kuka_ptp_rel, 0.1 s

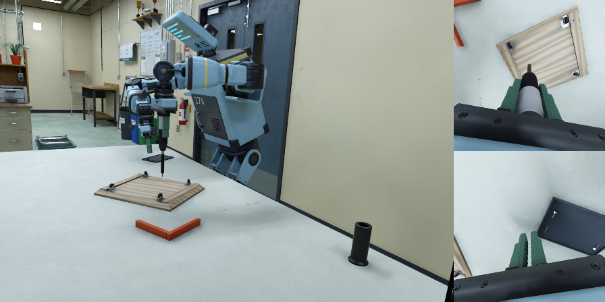R joints 101 31 -107 113 -105 57 115, 382 -46 60, -3 29 -96, -49 -84 -24, 7. L joints 120 63 -98 87 94 -89 23, 518 444 234, -1 0 -100, 0 -100 0, 31. Torso joints 447. Base. Camera 966 1506 419, -55 -81 -20, -83 55 6

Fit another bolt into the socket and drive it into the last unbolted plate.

R: PTP_REL {A1 0.12, A2 -0.92, A3 -0.08, A4 0.49, A5 -0.81, A6 4.12, A7 8.49}
R: GRIP(8.7)
L: PTP_REL {A1 -0.57, A2 0.14, A3 0.45, A4 -3.62, A5 -0.20, A6 -0.06, A7 -3.72}
L: GRIP(0.3)
